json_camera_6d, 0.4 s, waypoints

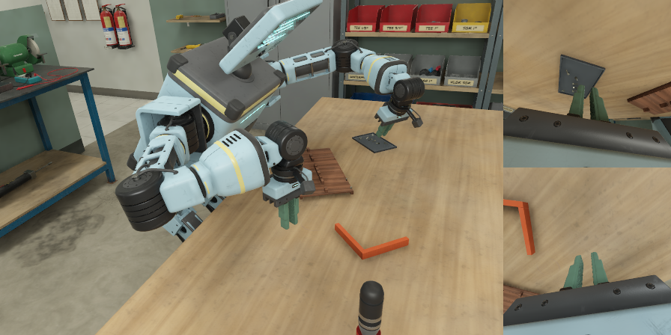R 88 126 957, 8 88 46, -77 35 -53, 17. L 462 -124 1445, -15 59 79, -90 25 -36, 12. Base. Camera 674, -7 -88 -47
{"right": {"position": [0.088, 0.126, 0.957], "rotation": [0.629, 0.318, -0.710, -0.774, 0.347, -0.530], "gripper": 0.017}, "left": {"position": [0.462, -0.124, 1.445], "rotation": [0.405, 0.770, -0.493, -0.902, 0.246, -0.355], "gripper": 0.012}, "base": [0.000, 0.000, 0.000]}

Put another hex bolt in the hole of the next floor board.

{"right": {"position": [0.088, 0.127, 0.957], "rotation": [0.628, 0.322, -0.709, -0.775, 0.346, -0.529], "gripper": 0.017}, "left": {"position": [0.489, -0.113, 1.481], "rotation": [0.559, 0.788, -0.260, -0.757, 0.356, -0.548], "gripper": 0.012}, "base": [0.000, 0.000, 0.000]}
